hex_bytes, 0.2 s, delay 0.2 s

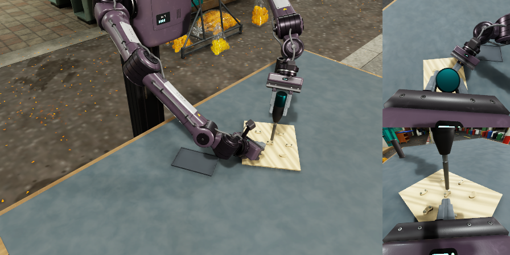R 252 750 807, 71 47 52, 60 -1 -80, 0. L 289 606 820, -20 82 -54, -94 0 35, 35. Base. Camera 772, 0 64 77, 100 1 0

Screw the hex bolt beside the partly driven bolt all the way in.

800800800800800800FFF80A81D7F8800800800FFF800800800
